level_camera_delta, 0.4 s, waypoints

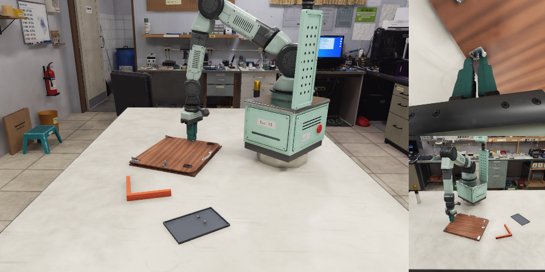R -52 456 1293, -1 100 2, -60 1 -80, 10. Camera 487, 0 33 94, 100 -1 0

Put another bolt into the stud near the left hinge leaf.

R500499501501501501497
